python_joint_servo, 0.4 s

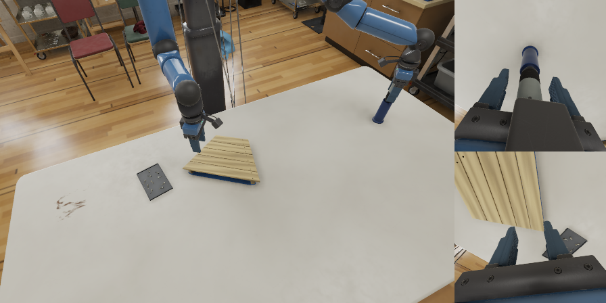R joints 1 1 100 0 -101 125, 439 -220 161, -1 0 -100, 81 -59 -1, 44. L joints 42 42 35 0 -77 0, 508 597 150, 0 -1 -100, 67 -74 1, 70. Torso joints 821. Base. Camera 1054 -323 832, -61 21 -76, 38 92 -6
right.servo_j([0.015, 0.011, 1.744, 0.003, -1.762, 2.189])
right.gripper.move(0.044)
left.servo_j([0.728, 0.735, 0.608, 0.002, -1.345, 0.001])
left.gripper.move(0.070)
torso.move(0.821)
base.move(0.000, 0.000, 0.000)

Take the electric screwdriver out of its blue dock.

left.servo_j([0.729, 0.738, 0.604, 0.002, -1.344, 0.001])
left.gripper.move(0.030)
